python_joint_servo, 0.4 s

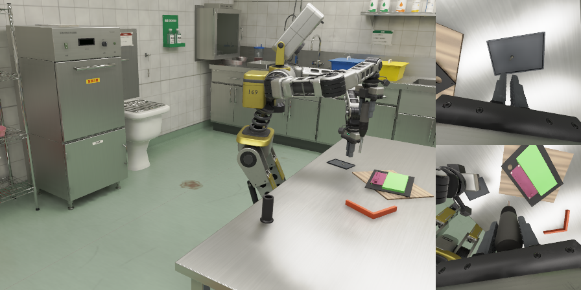R joints 101 39 -84 99 -79 101 13, 442 -156 1059, 0 0 -100, 74 -67 0, 37. L joints 89 10 -115 89 -91 65 -66, 412 5 815, 0 1 -100, -57 82 1, 9. Torso joints 407. Base. Camera 254 -1911 1443, -25 92 -31, 96 27 2
right.servo_j([1.760, 0.679, -1.467, 1.723, -1.386, 1.766, 0.229])
right.gripper.move(0.037)
left.servo_j([1.550, 0.177, -2.004, 1.560, -1.588, 1.138, -1.150])
left.gripper.move(0.009)
torso.move(0.407)
base.move(0.000, 0.000, 0.000)

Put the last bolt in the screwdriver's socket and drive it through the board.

right.servo_j([1.762, 0.678, -1.465, 1.722, -1.384, 1.769, 0.229])
right.gripper.move(0.028)
left.servo_j([1.524, 0.133, -2.015, 1.566, -1.622, 1.124, -1.484])
left.gripper.move(0.019)
